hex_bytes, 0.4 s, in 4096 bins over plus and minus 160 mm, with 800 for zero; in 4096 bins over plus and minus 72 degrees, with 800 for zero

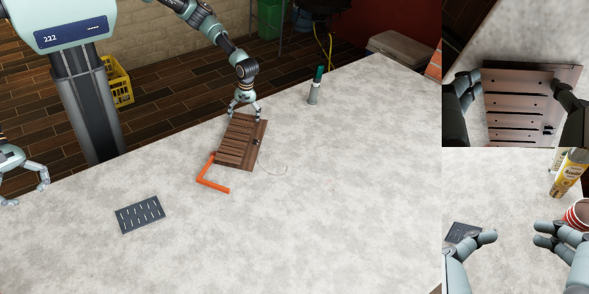R -492 705 526, 48 71 -52, -73 0 -68, 47, tips 0 -32 130, 12 32 131, -12 32 131. L 98 937 1136, -1 100 -1, 96 0 -28, 98, tips 0 59 146, 12 -56 147, -12 -56 147. Base. Camera 964, 0 70 71, 100 0 0

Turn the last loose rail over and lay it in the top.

800800800800800800A088008008008008008008008008008017F9814800800800579800800800800800800800800800800800800
